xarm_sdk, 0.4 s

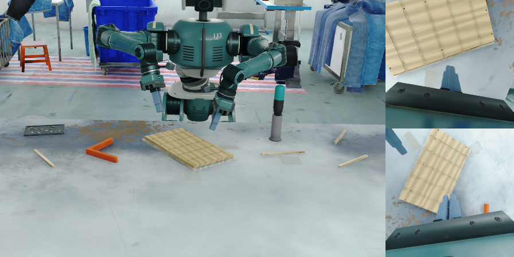R 629 -176 143, 34 25 -90, 91 -31 26, 5. L 591 19 65, 2 -31 -95, -100 -6 0, 0. Base. Camera 2323 -132 705, -94 4 -35, 3 100 3
right.set_servo_cartesian([629.0, -176.3, 142.8, 164.0, -19.9, 76.7])
right.set_gripper_position(40)
left.set_servo_cartesian([591.3, 19.2, 64.5, -179.9, -18.0, -86.6])
left.set_gripper_position(0)
base.move(0.0, 0.0, 0.0)

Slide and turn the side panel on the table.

right.set_servo_cartesian([703.6, -165.4, 90.3, 173.9, -32.3, 46.4])
right.set_gripper_position(0)
left.set_servo_cartesian([593.6, 18.1, 54.4, -179.8, -18.5, -85.1])
left.set_gripper_position(4)
